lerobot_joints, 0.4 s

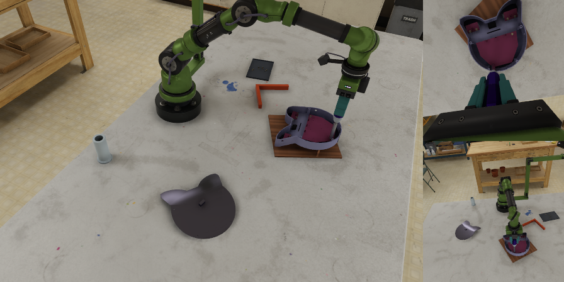R joints -3 44 1 56 -29 95 -24, 546 38 177, 2 1 -100, 2 100 1, 28. Camera 542 -841 811, -31 64 -70, 90 44 1
{"j1.pos": -3.4, "j2.pos": 43.6, "j3.pos": 0.9, "j4.pos": 56.4, "j5.pos": -28.8, "j6.pos": 94.8, "j7.pos": -23.6, "grip.pos": 29}

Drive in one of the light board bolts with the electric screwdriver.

{"j1.pos": -3.5, "j2.pos": 43.9, "j3.pos": 0.9, "j4.pos": 56.9, "j5.pos": -28.5, "j6.pos": 93.6, "j7.pos": -22.9, "grip.pos": 0}
